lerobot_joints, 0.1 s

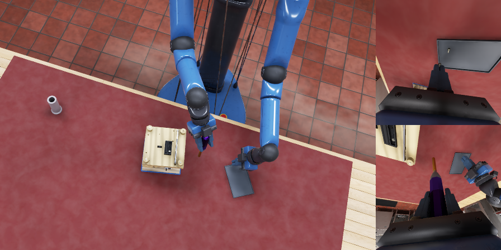R joints -25 28 90 10 -90 -17, 609 75 284, 35 35 -87, -70 71 1, 34. L joints 13 22 59 24 -85 -87, 551 230 53, 2 -40 -92, 95 29 -11, 2. Torso joints 762. Base. Camera 1170 51 1660, -41 -4 -91, -29 95 9
{"right_j1.pos": -25.2, "right_j2.pos": 27.7, "right_j3.pos": 90.2, "right_j4.pos": 9.7, "right_j5.pos": -90.1, "right_j6.pos": -16.9, "right_grip.pos": 36, "left_j1.pos": 12.9, "left_j2.pos": 22.1, "left_j3.pos": 59.0, "left_j4.pos": 23.7, "left_j5.pos": -85.3, "left_j6.pos": -87.3, "left_grip.pos": 2, "t1.pos": 762.0, "forward.pos": 0.0, "left.pos": 0.0, "turn_left.pos": 0.0}

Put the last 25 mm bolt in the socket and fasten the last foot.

{"right_j1.pos": -25.2, "right_j2.pos": 27.7, "right_j3.pos": 90.5, "right_j4.pos": 9.7, "right_j5.pos": -90.3, "right_j6.pos": -16.9, "right_grip.pos": 25, "left_j1.pos": 14.6, "left_j2.pos": 19.7, "left_j3.pos": 62.2, "left_j4.pos": 28.4, "left_j5.pos": -85.0, "left_j6.pos": -74.0, "left_grip.pos": 0, "t1.pos": 762.1, "forward.pos": 0.0, "left.pos": 0.1, "turn_left.pos": 0.0}
